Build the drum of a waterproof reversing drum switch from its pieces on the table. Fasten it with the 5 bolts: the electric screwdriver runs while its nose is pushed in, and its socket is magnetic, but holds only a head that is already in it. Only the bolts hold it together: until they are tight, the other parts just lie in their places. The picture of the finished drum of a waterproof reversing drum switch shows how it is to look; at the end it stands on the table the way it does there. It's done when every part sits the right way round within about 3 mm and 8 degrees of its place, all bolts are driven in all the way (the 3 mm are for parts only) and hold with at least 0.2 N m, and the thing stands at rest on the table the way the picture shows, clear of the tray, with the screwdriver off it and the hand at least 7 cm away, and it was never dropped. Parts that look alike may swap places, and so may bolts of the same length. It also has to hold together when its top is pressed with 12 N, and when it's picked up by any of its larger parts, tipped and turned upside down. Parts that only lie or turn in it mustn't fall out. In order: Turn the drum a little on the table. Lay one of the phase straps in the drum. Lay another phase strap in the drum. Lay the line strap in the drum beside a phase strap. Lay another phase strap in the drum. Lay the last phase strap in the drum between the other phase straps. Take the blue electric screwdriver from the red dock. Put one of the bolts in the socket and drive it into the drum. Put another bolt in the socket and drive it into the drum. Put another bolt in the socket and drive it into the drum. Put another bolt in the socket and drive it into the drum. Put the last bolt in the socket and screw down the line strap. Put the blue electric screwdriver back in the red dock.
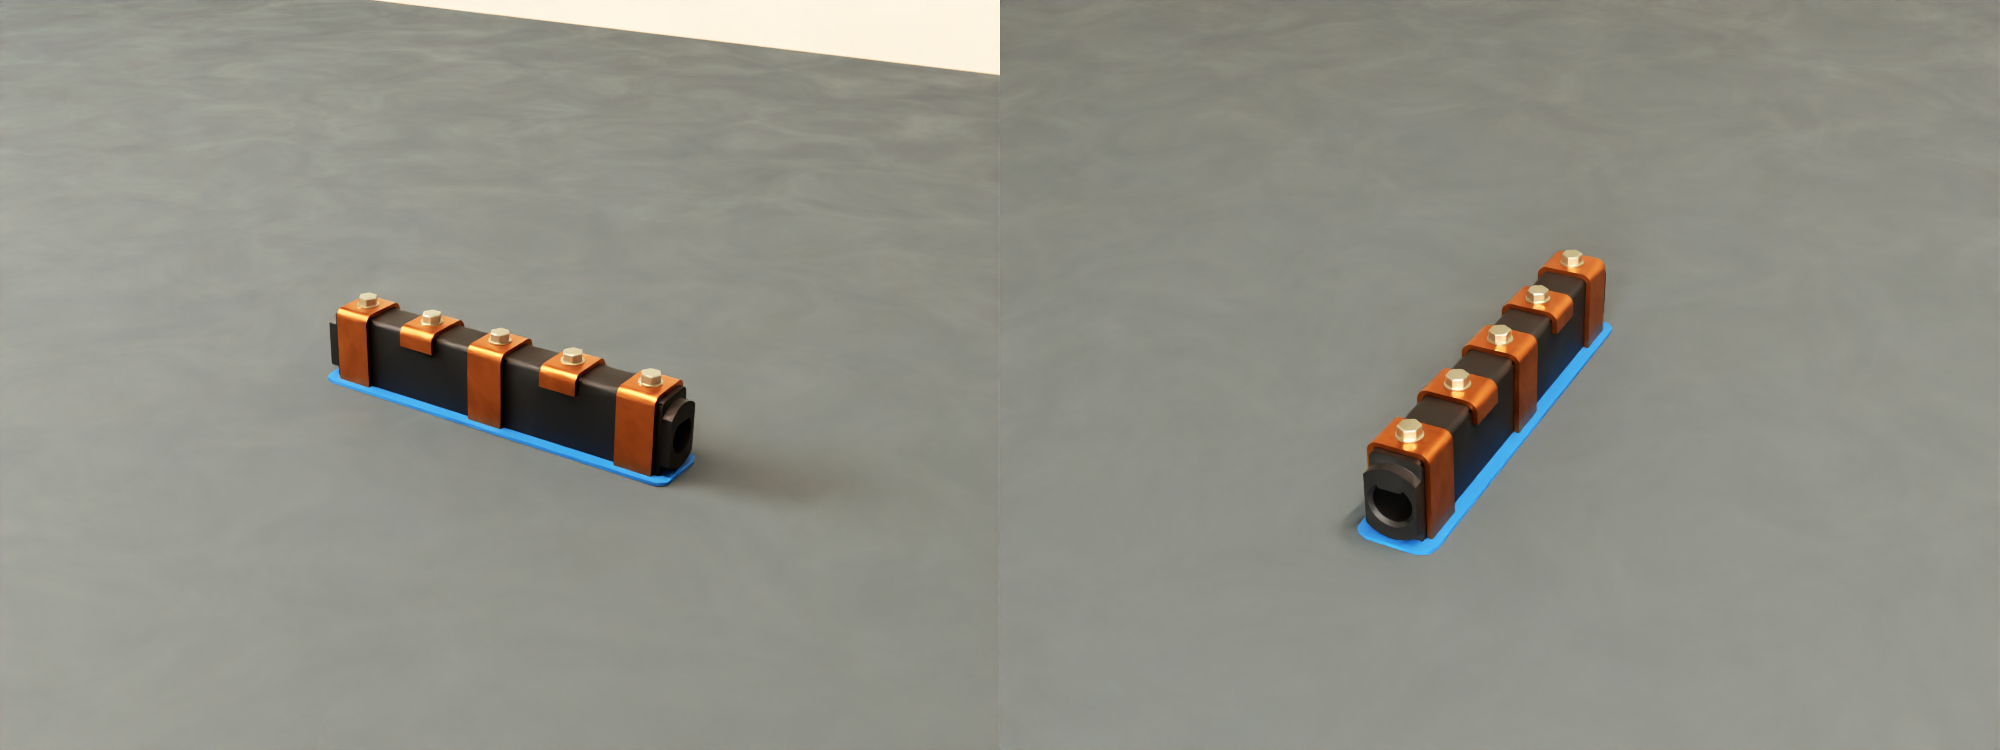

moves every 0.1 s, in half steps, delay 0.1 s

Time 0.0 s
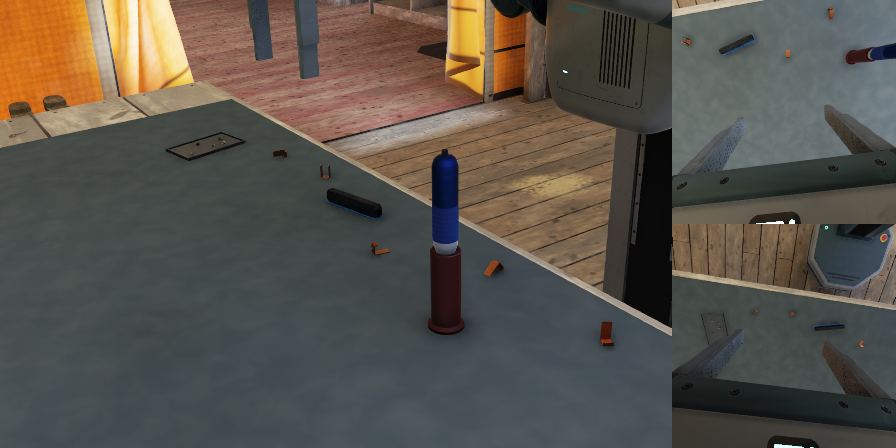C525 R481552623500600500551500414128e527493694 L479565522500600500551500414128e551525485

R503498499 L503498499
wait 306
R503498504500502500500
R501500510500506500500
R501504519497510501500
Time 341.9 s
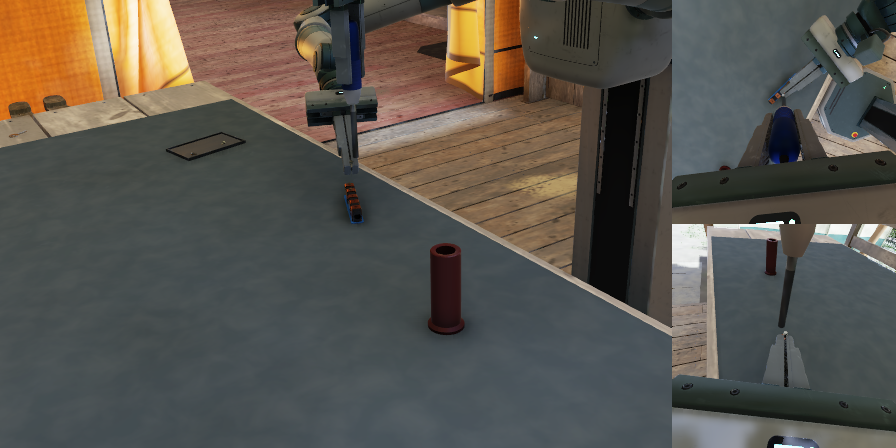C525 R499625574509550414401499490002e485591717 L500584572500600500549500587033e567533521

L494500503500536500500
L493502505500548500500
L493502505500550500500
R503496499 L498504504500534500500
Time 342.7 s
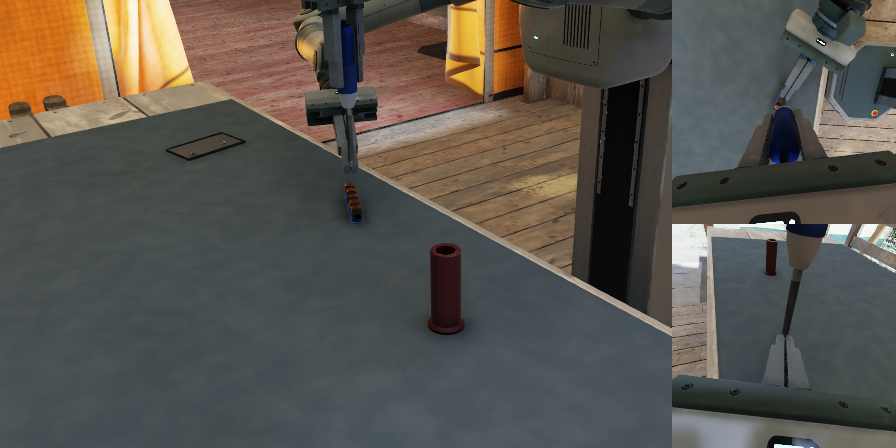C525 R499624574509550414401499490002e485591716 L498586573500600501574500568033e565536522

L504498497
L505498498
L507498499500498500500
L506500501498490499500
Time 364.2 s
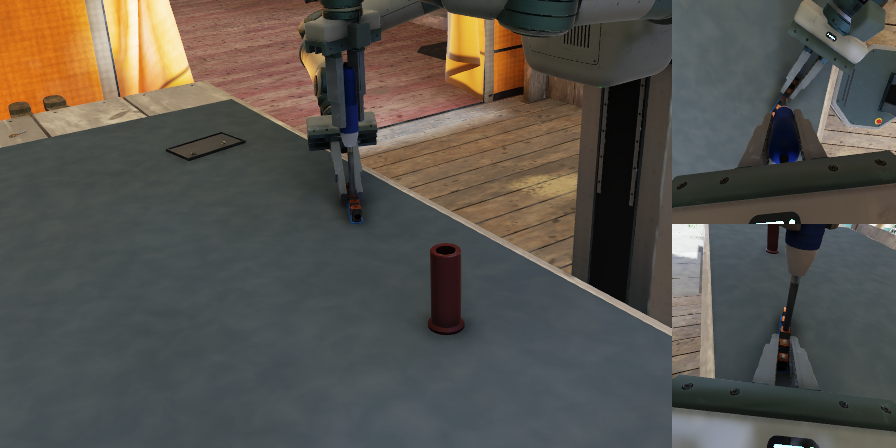C525 R498639578509553416401500489016e487594719 L498603574500600500570500571033e565545520

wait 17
L504498497
L504492497
L504486497
L504486497
L503482499
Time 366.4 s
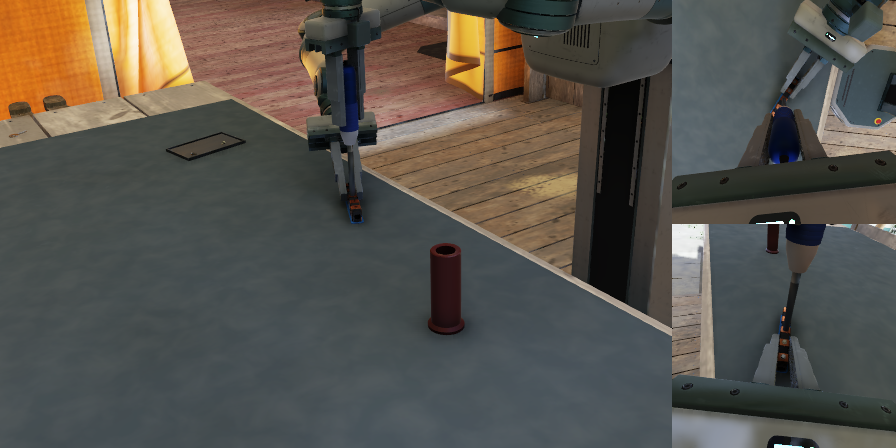C525 R498639578509553416401500489016e487595719 L498602573500600501570500571033e565545520

L504478500498498499500
L504474500498492499500
R502500501502500501514 L505470496500484500500
R502500501502500501510 L508456486500472500500
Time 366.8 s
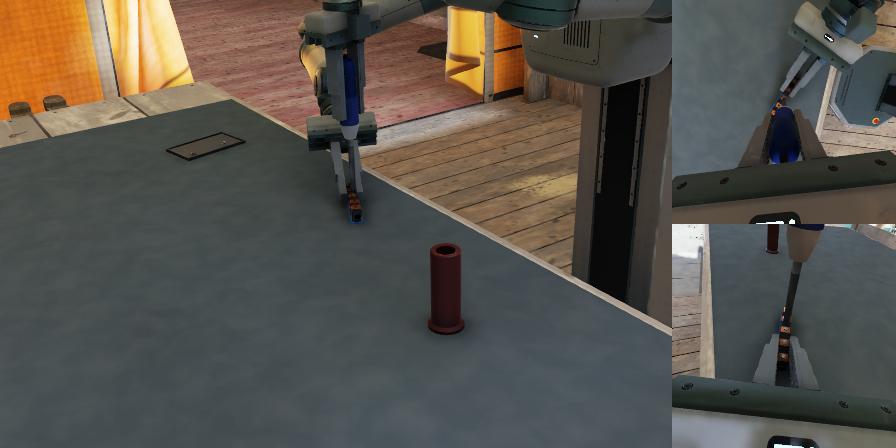C525 R498639578509553416401500489016e487594719 L498599573500600500568500573033e565543521

L512444477500462500500
R503496499500500500500 L516436467500454500500
R504494500 L517434464499452502500
R503484506 L516444467500456500500
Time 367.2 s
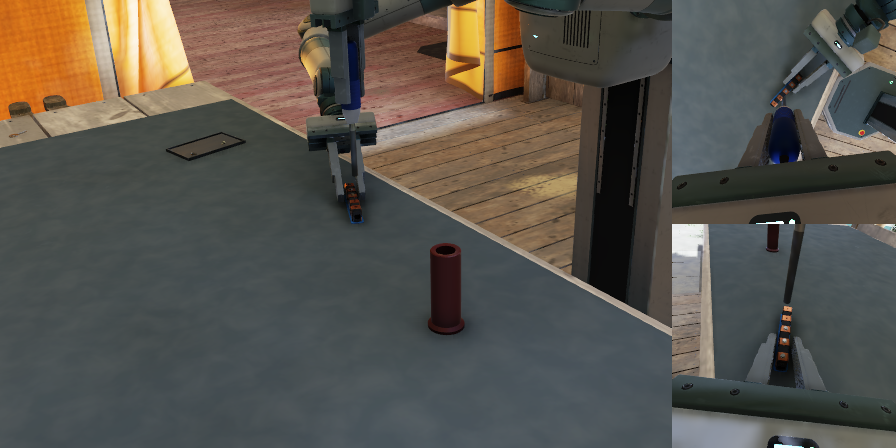C525 R498639578509553416401500489026e487594719 L500589569500600500547500588033e568537519

R501472514 L511454476500466500500
R500456525 L508472486500480500500
R500448534501502498500
R497450539504508489500
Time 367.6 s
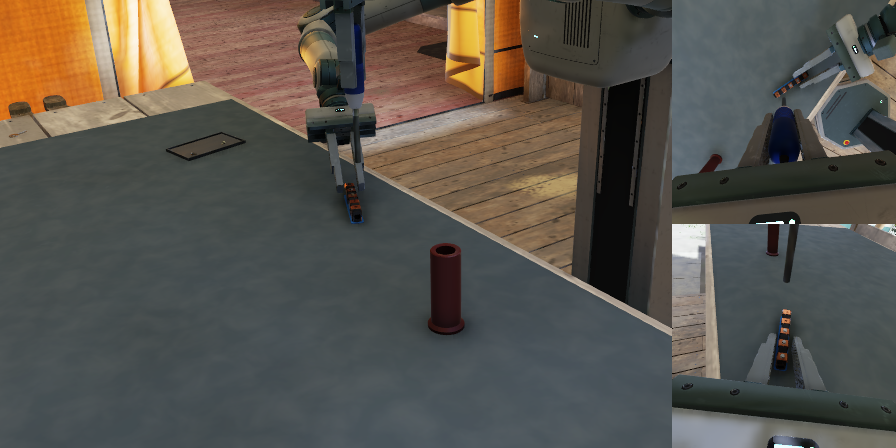C525 R498633582509553416401500490026e487591723 L501584565500600500534500594033e570533517

R489458544508520473500
R477466554512532457500e503466540
R463470567517544443500
R449472577520554434500 L502496501
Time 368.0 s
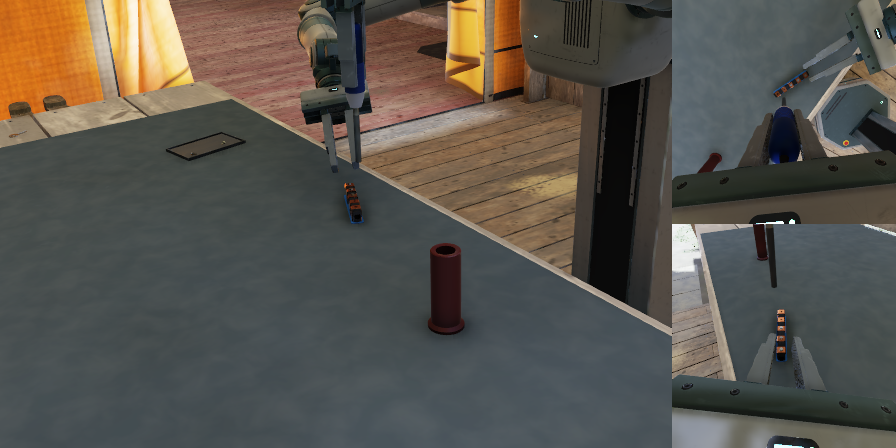C525 R494627590507557418402521506026e487585730 L501584565500600500533500594033e570533517

R442478585522560430483
R437484586523564428500
R433488584522566430500
R432488583520568431500e514466542
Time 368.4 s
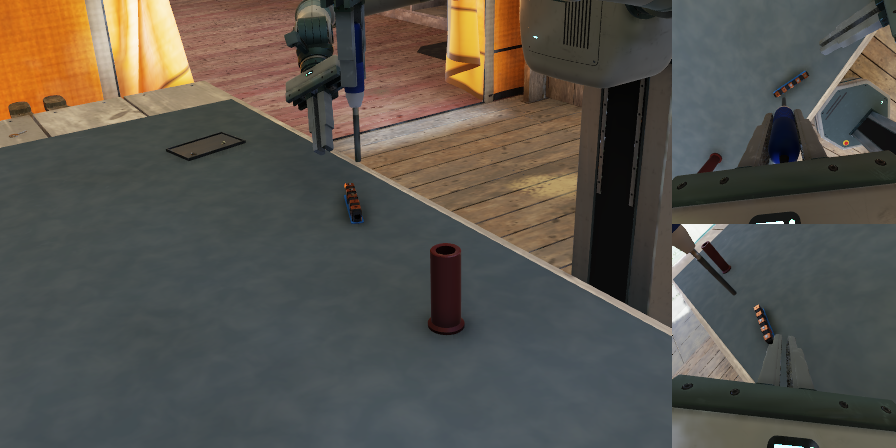C525 R485624603504565424423551539009e489581738 L501584566500600500534500594033e570533518

R432490583519570433500
R432492583519572435500
R430494582518574437500
R430496582518576439500
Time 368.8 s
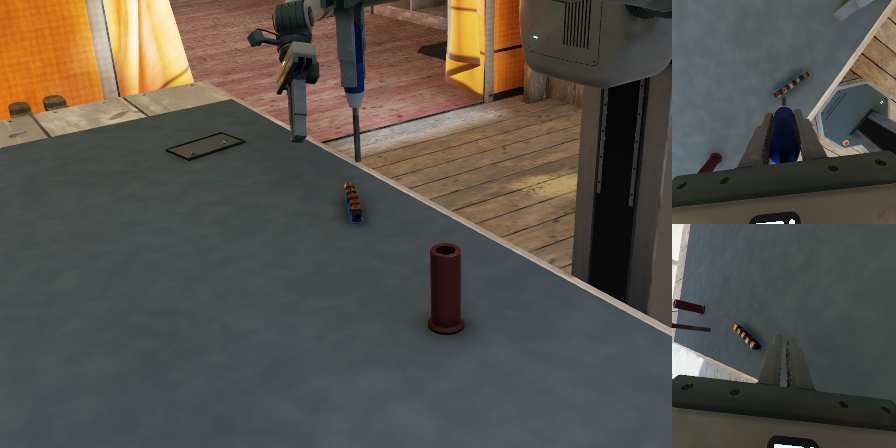C525 R473623617501572431470566568009e492575745 L501584566500600500534500594033e570533518

R431498581517578441500
R428500581516580442500
R428502581516582445500
R425504582514584449500e505478512
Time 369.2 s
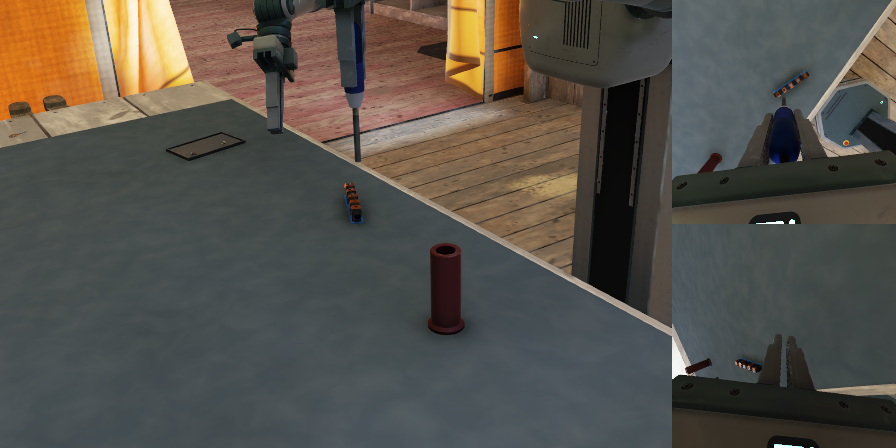C525 R458623632497579439534558574009e495571751 L501584566500600500534500594033e570533518

R425504582514584450500
R425506582513586452500
R425508582512588454500
R428512581511590456500
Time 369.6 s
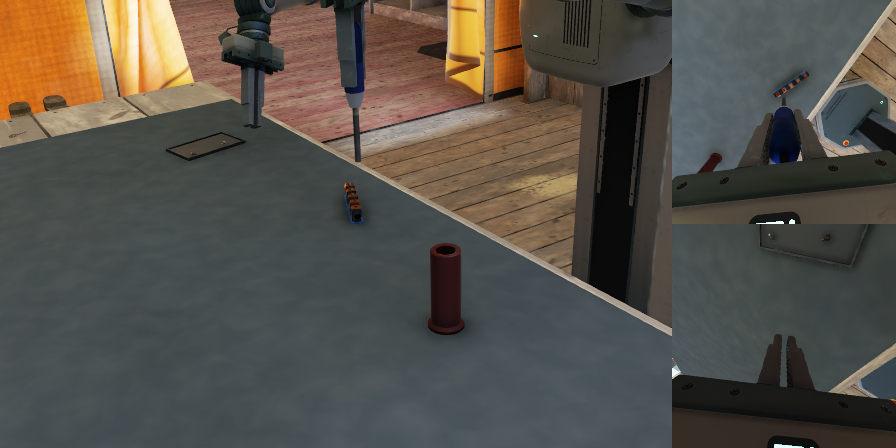C525 R446624644494585447575539554009e495568753 L501584566500600500534500594033e570533517

R429516580510590457500
R433522577509590462500
R436526572508588465500
R446530561507578470500
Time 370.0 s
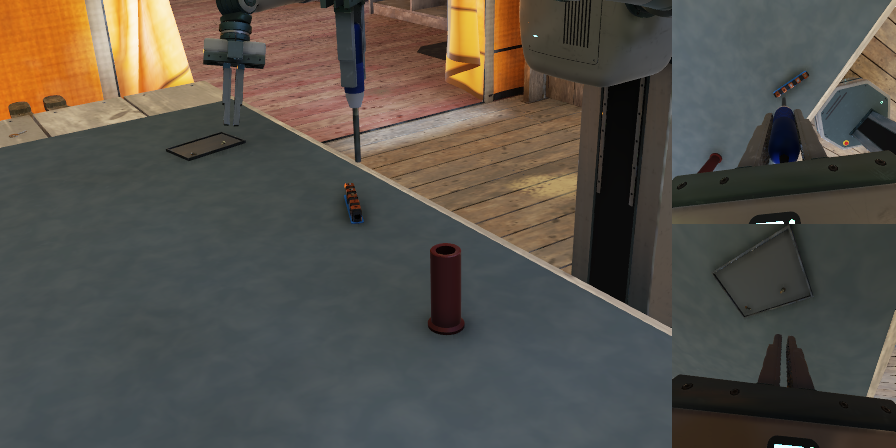C525 R434627657490589456599515508009e495567753 L501584566500600500534500594033e570533517

R457532549506568476500
R475532534504550484500
R487526520503536490500e495502493
R497516510
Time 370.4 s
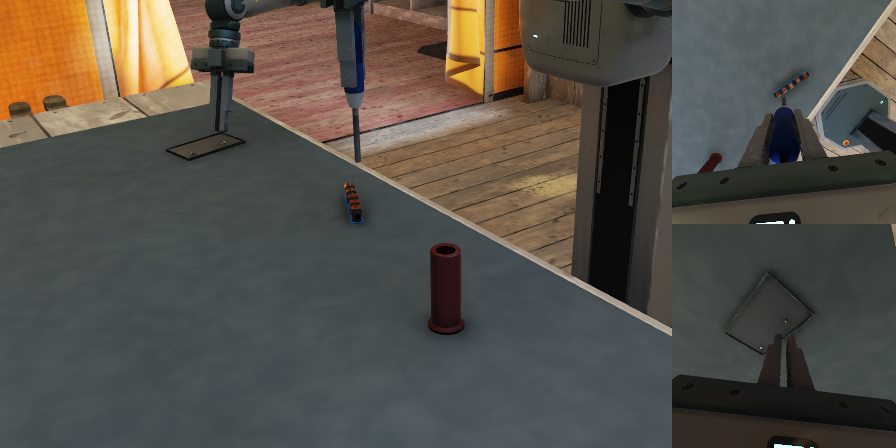C525 R426633665488592463596501471009e495568752 L501584566500600500534500594033e570533517

hold
R503498499500502500500
hold
hold
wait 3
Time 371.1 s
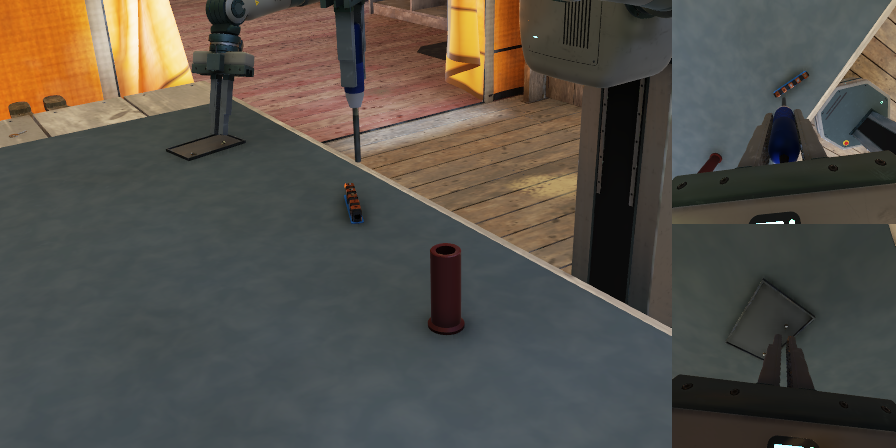C525 R426635666487593464594500466009e495568752 L501584566500600500534500594033e570533517

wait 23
R501504498505502498500
R501514498514504496500
R501522498520506493500
R503526499521506491500
R502524501517504493500
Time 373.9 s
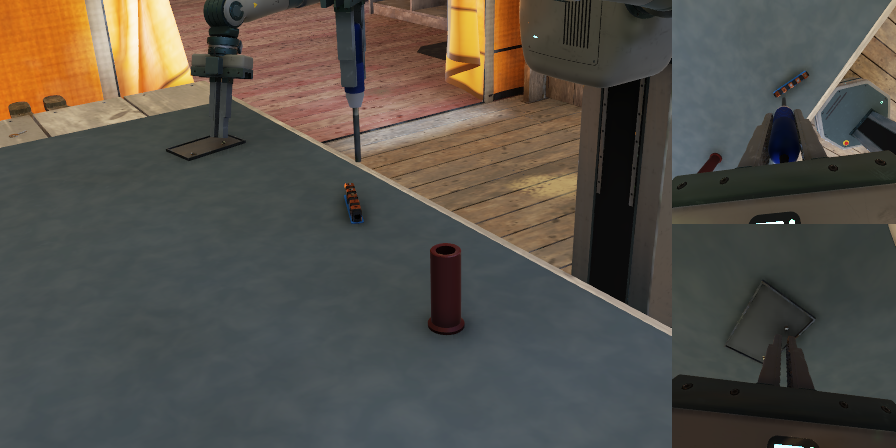C525 R426637666488595470593500464009e493568749 L501584566500600500534500594033e570533517

R504520502
hold
hold
hold
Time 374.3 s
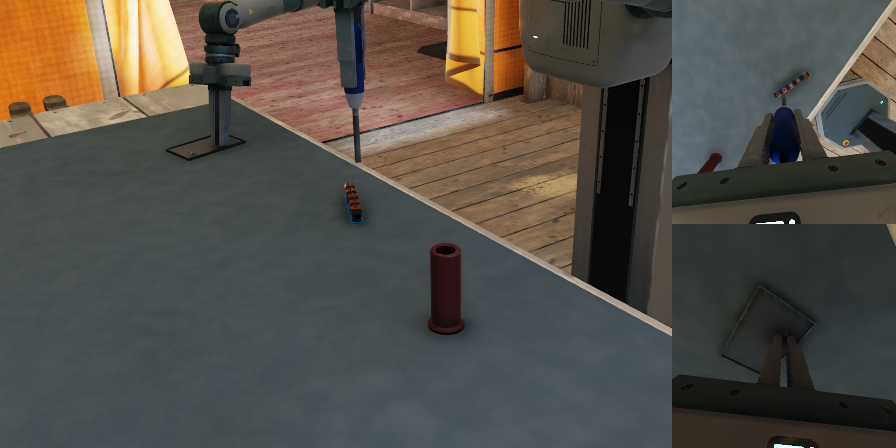C525 R426641666491597477593500463009e490569744 L501584566500600500534500594033e570533517

R503502499
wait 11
R502500496
hold
hold
hold
hold
hold
hold
hold
hold
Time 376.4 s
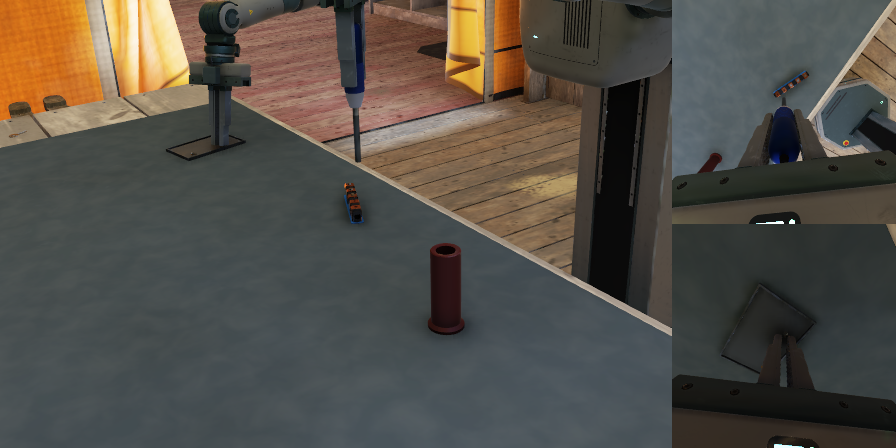C525 R426641666491597478593500463009e490569744 L501584566500600500534500594033e570533518

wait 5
R503500499500500500491
hold
hold
L503496499
hold
R503492499
R504478497
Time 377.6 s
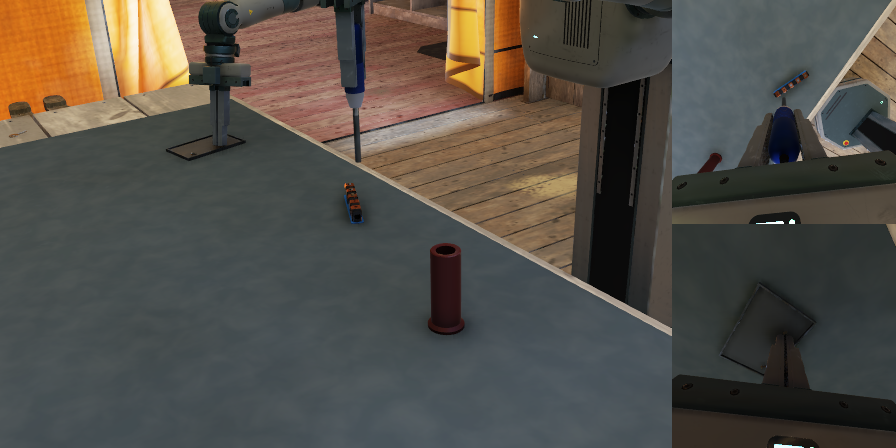C525 R426641666491597478593500463002e490569744 L501584566500600500534500594033e570533517

R509462491498488504500
R520450481496470507500
R536450463492446511500
R552456442489428517500
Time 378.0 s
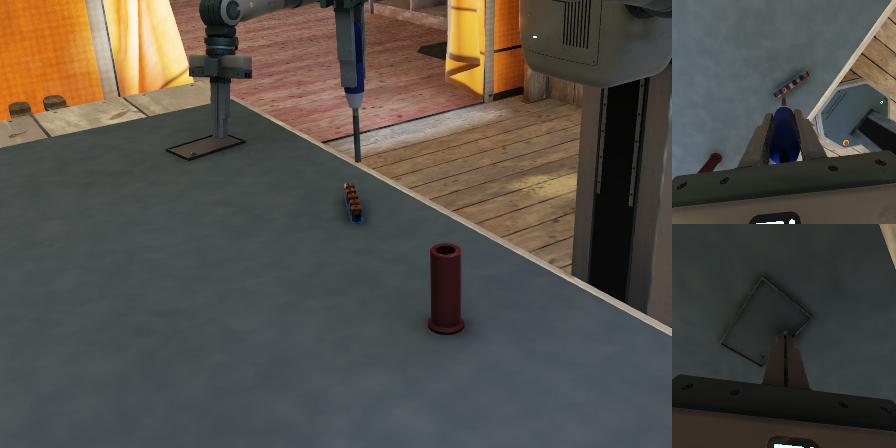C525 R427635664491597476596502472002e490568745 L501584566500600500534500594033e570533517

R564462425486416522500
R569468415486410526500
R574472411484406530500e497504496
R578476408483406534500 Le499498502
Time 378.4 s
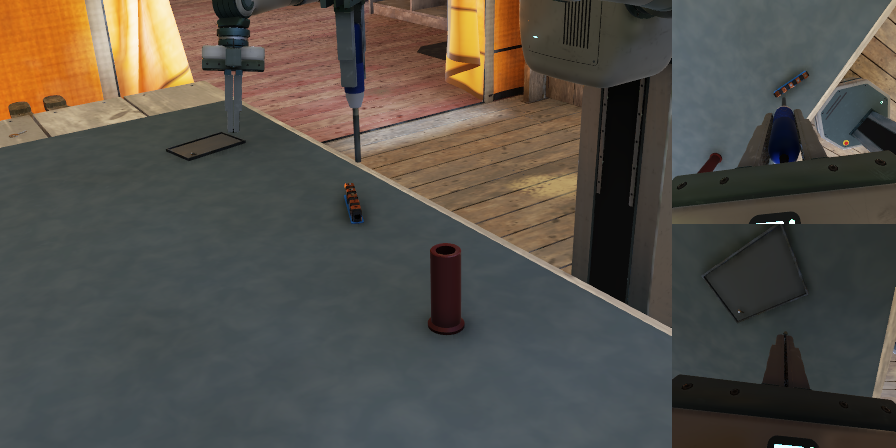C525 R438629652493593465597514519002e491567746 L501584566500600500534500594033e570533517

R578480408483408536500
R579482411482410538500
R577486410480410541500
R576486407479412546500
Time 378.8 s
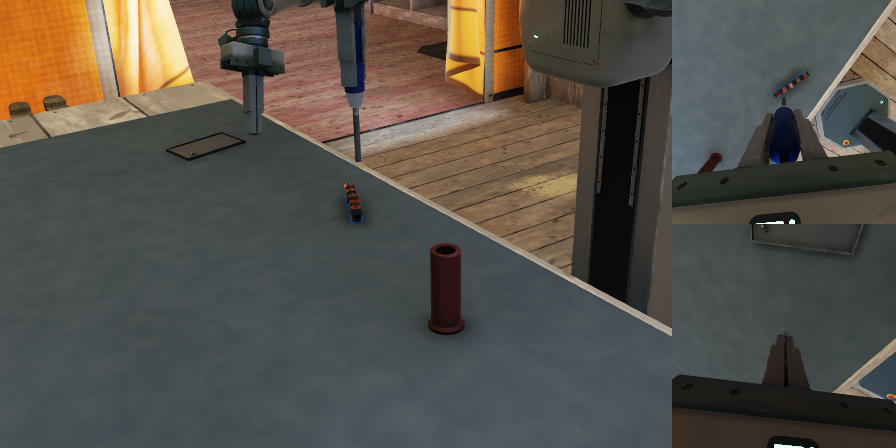C525 R451626637496588453569536563002e491568746 L501583566500600500534500594033e570533517

R575486404479414548500
R575488404478416552500
R575490404477418554500
R576490403476420555500
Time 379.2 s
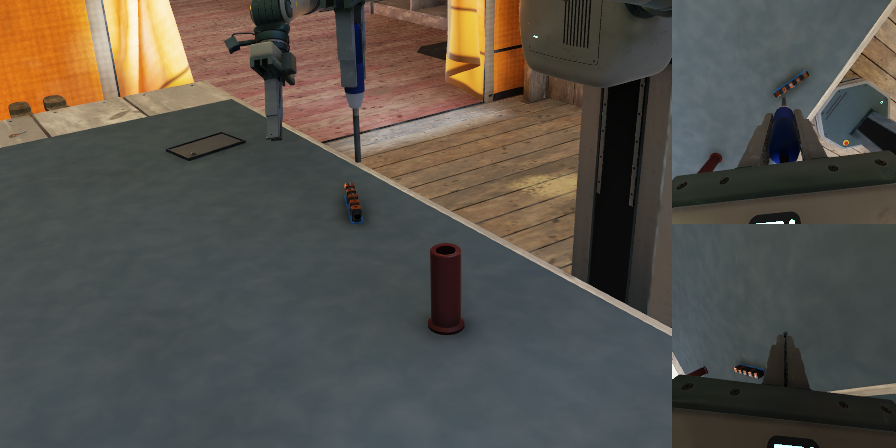C525 R465625619500580440511560579002e489573741 L501584565500600500534500594033e570533517

R574490402476422560500
R576494403475424562500
R573496403476426564500e485530453
R573496403475428566500
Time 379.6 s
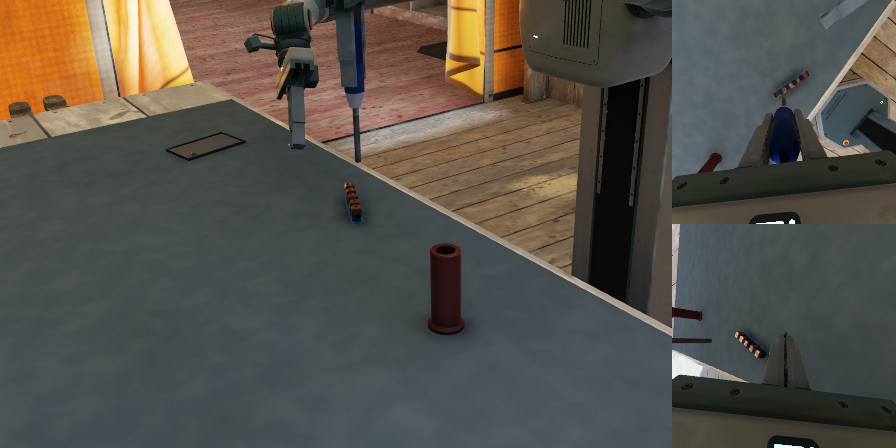C525 R477624603503571430455564563002e487578734 L501584566500600500534500594033e570533518

R573494401474430568500
R574496399473432570500
R572498398472436571500e486534431
R567500398471440573500
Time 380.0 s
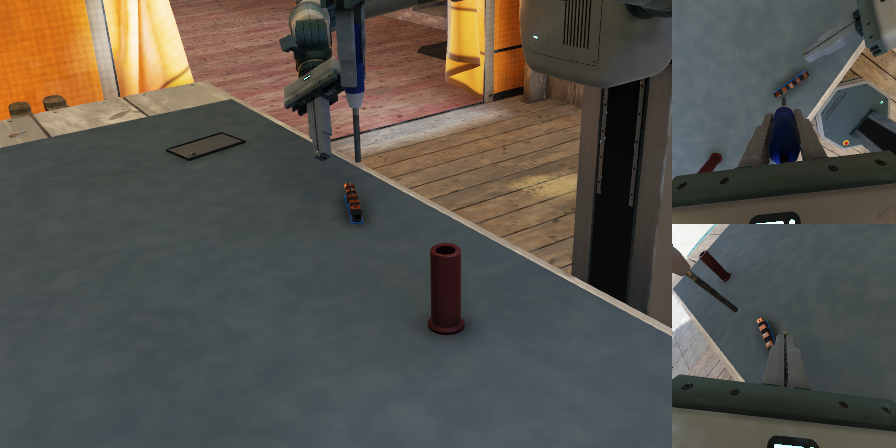C525 R488624588506563422418547532002e485582727 L501584566500600500534500594033e570533518

R558498406473446570500
R550498418475454562500
R537498436480466548500e494516449
R526500453485476535500
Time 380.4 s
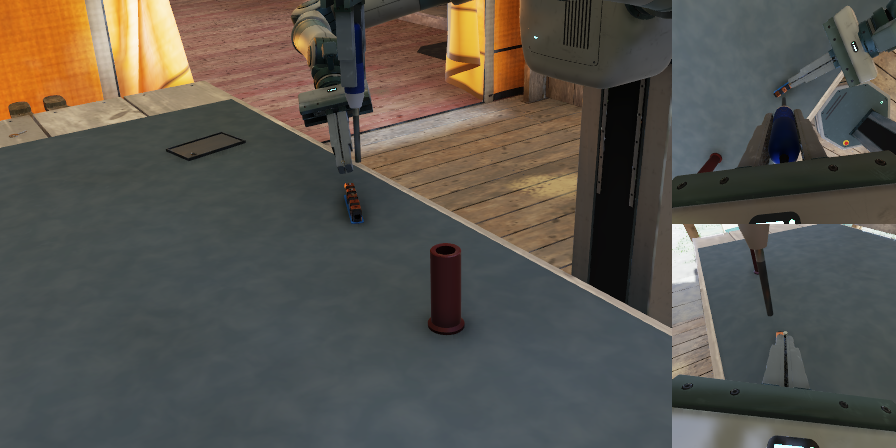C525 R497624573508553415401513498002e484587716 L501584565500600500534500594033e570533518

R514500471492486523500
hold
hold
R503498499
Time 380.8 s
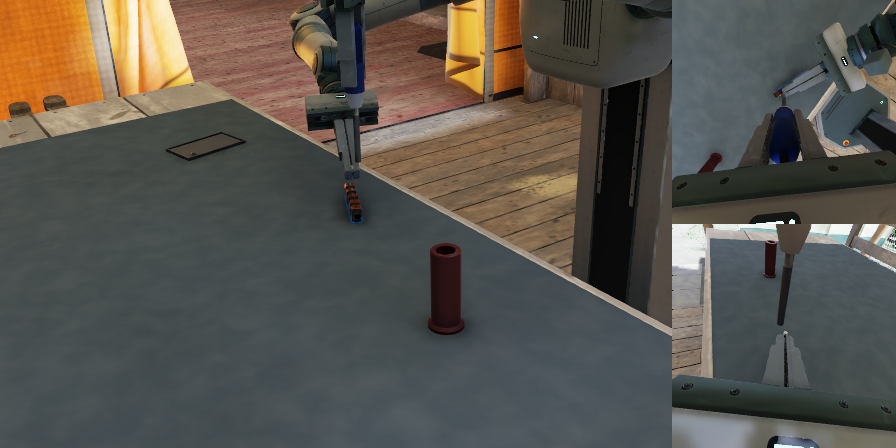C525 R499625568509550414401500489002e483588711 L501584565500600500534500594033e570533518

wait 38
L502498501500494500500
L496500503500476500500
L491502504500460500500
L487504507500448500500
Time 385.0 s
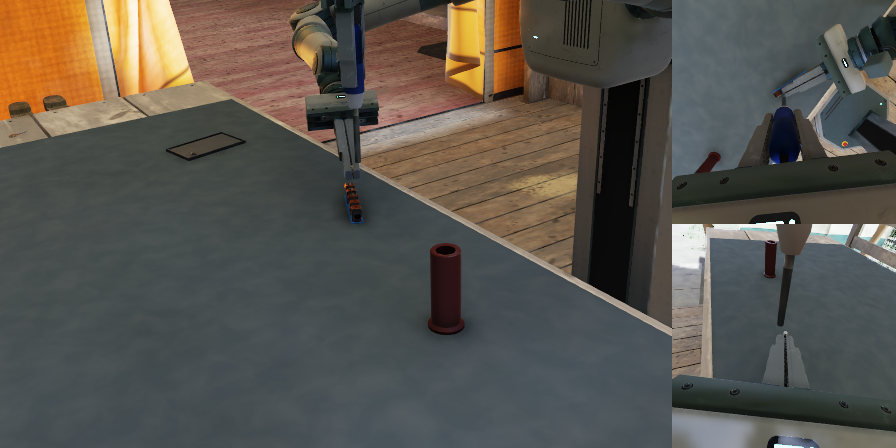C525 R499625568509550414401500490002e483589711 L501584566500600500530500595033e570533518

L490504506499450502500
L495504504499466502500
R503496499 L501502503
L502502501
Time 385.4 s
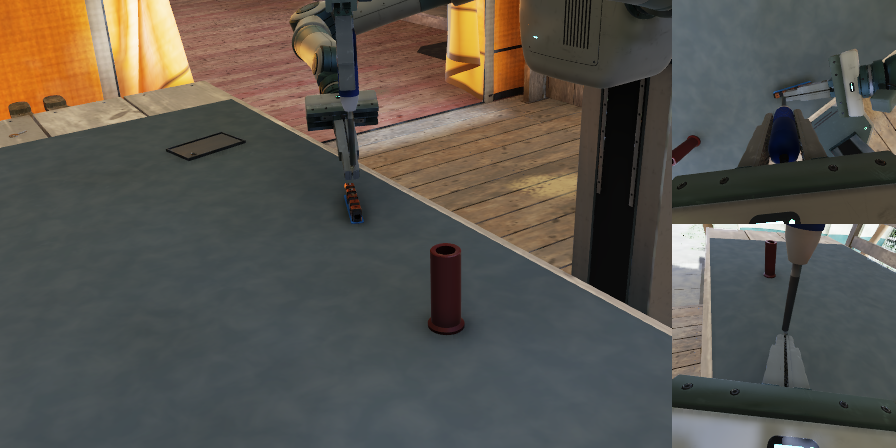C525 R499625568509550414401500490002e483589711 L499585566500600500503500600033e569532519

L502502501
hold
L503500499
L505498498
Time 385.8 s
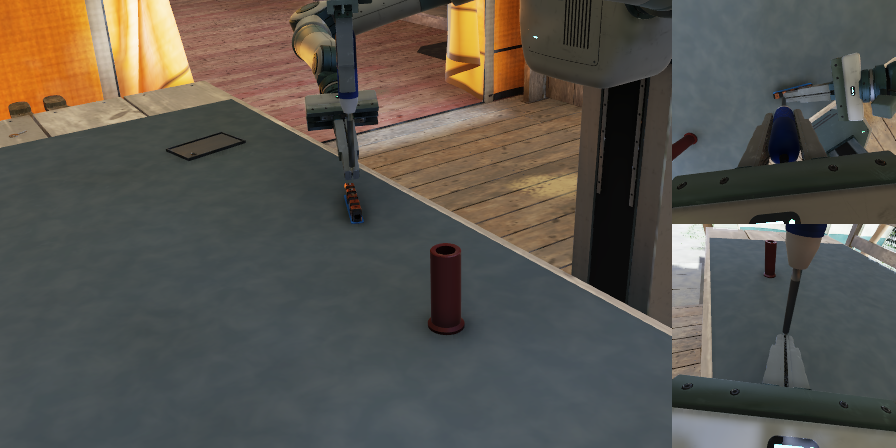C525 R499625568509550414401500490002e483588710 L499586566500600500501500600033e568533519

L507498499500496500500
L506498501500488500500
R504496502497500501500 L503500504500478500500
L501500503500474500500
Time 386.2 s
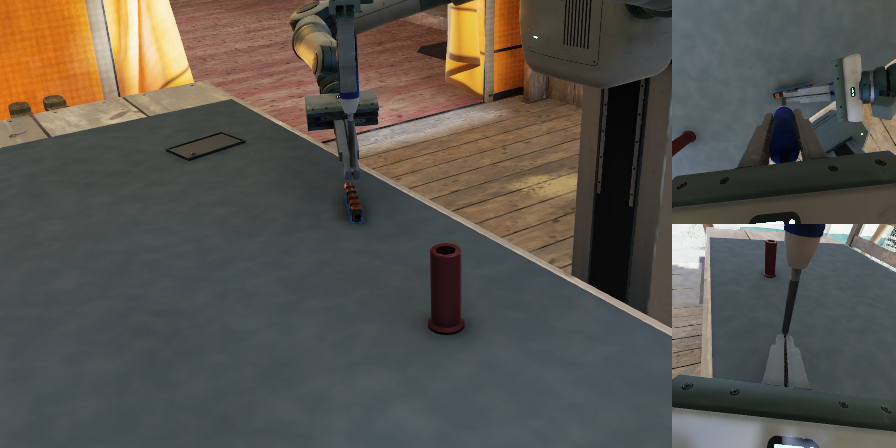C525 R499625568509550414401500490002e483588710 L499586566499600500497500600033e569533519

L499500502500484500500
R503494499 L500500500500524500500
L501500498502556501500
L504500497502556501500
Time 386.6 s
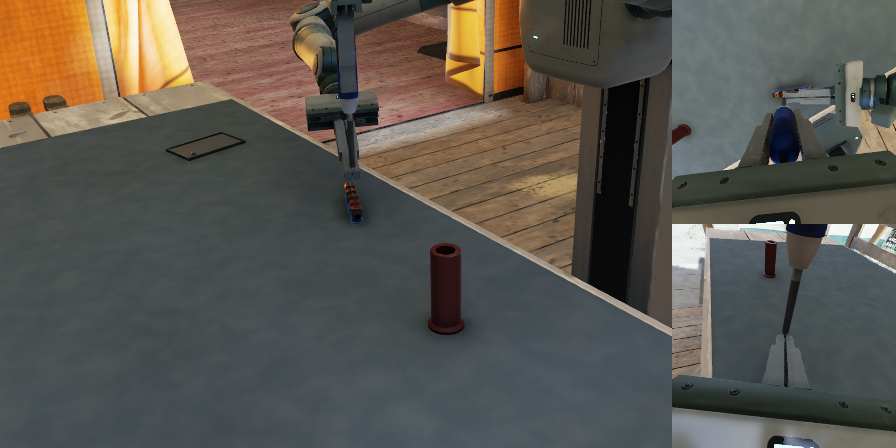C525 R499625568509549414401500490002e483589711 L498586567500600500501500600033e568533520

L505500498500530500500
L504500500500486500500
L504500500500460500500
L502500501500462500500
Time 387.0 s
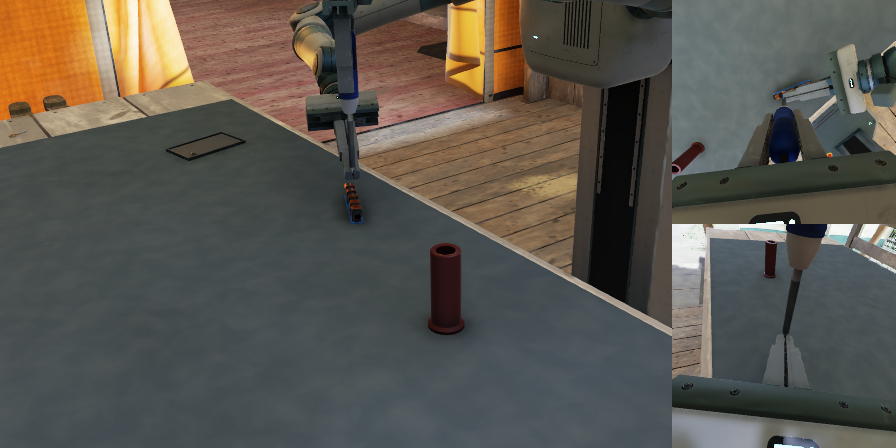C525 R499625568509549414401500489002e483589711 L499586567500600500504500600033e568533519

L503500499
hold
hold
hold
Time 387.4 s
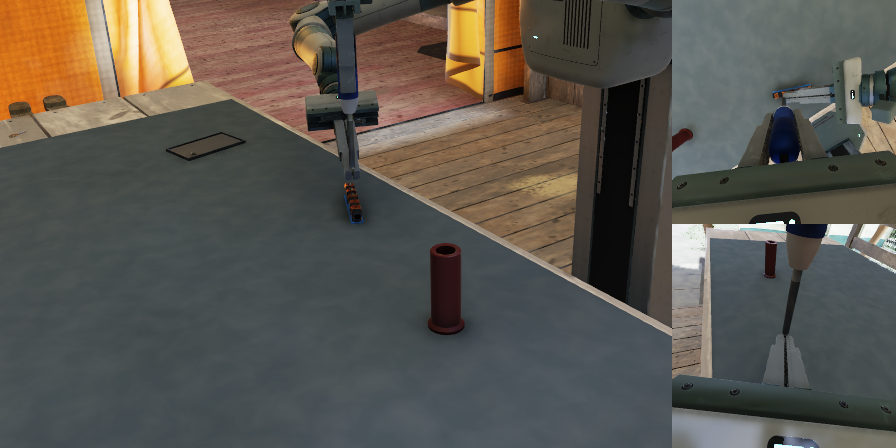C525 R499625568509549414401500489002e483589711 L499586567500600500495500600033e568533519

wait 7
L503500499500502500500
L502498501500508500500
L502496501500510500500
L500496500
L503496499499506502500
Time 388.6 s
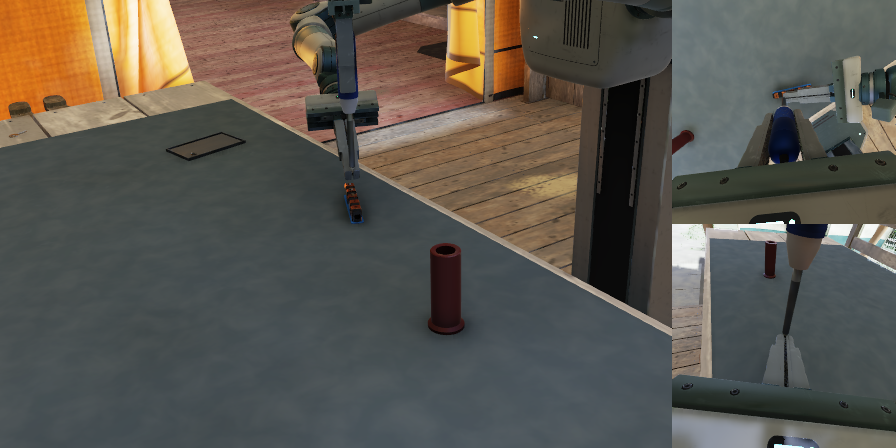C525 R499625568509549413401500490002e483589711 L499586567500600500498500600033e568533519

L505498498
L507498499
L506498501
L503498504
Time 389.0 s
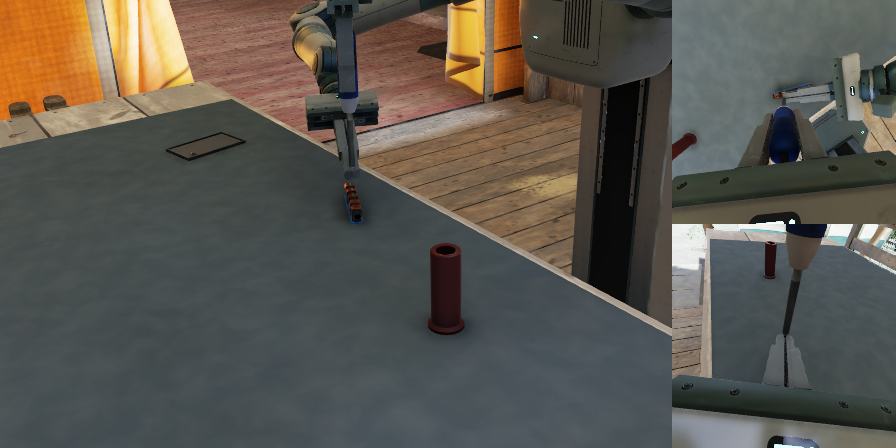C525 R499624568509549413401500490002e483589711 L499586567499600500501500600033e569533519

L500500504
L499500502500510500500
L500500500500534500500
L502500496500562500500
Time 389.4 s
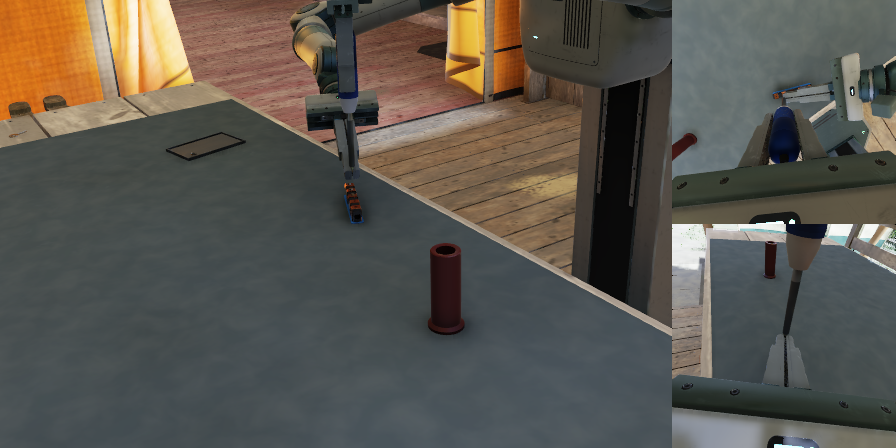C525 R499624568509549413401500490002e483589711 L499586567500600500502500600033e568533519

L504498497500584500500
L503498499500594500500
L504498500500598500500
L504498500499602502500
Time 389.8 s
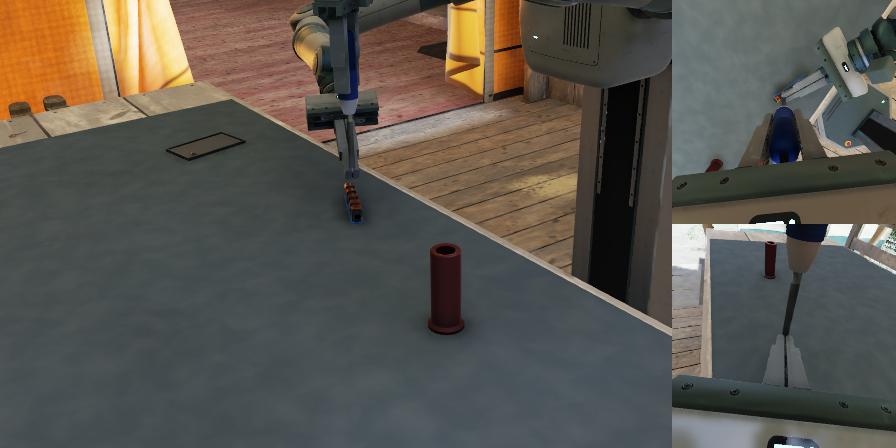C525 R499624568509549413401500490001e483589711 L498586567500600500542500591033e568535519

L504498500500604500500
L504498500500592500500
L503498499500562500500
hold
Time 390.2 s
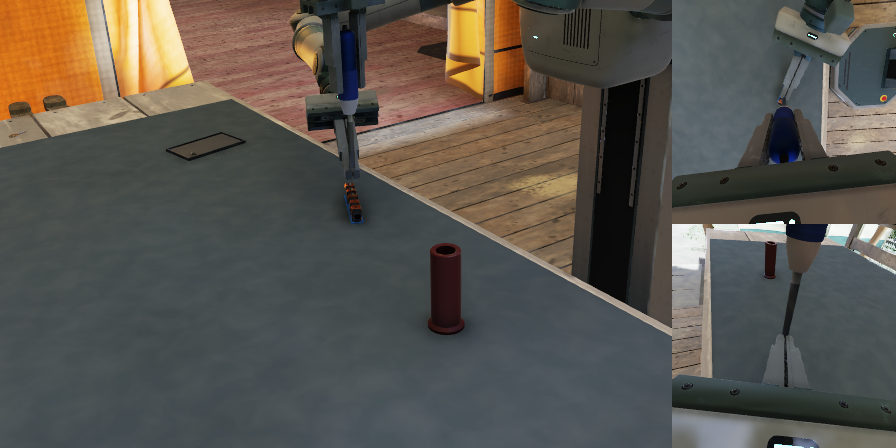C525 R499625568509549413401500489001e483589711 L499587567500600500585500552033e567537519

hold
hold
hold
hold
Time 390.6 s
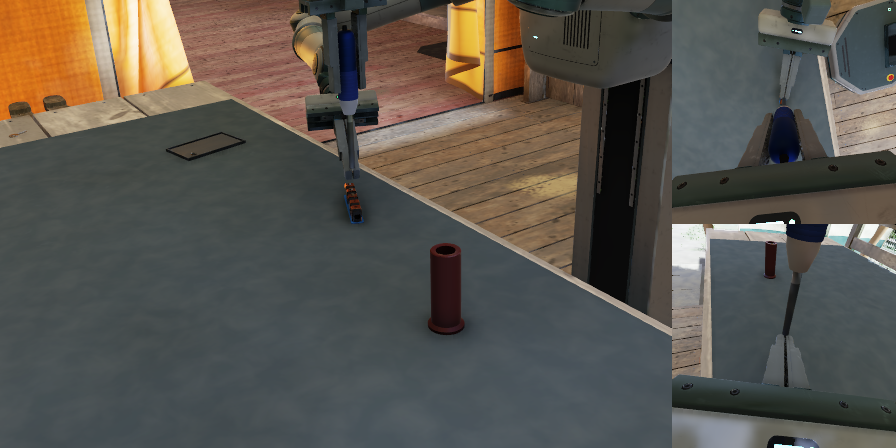C525 R499625568509549413401500489002e483589711 L499587567500600500592500540033e567538519

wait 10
R503498499500500500524
hold
hold
hold
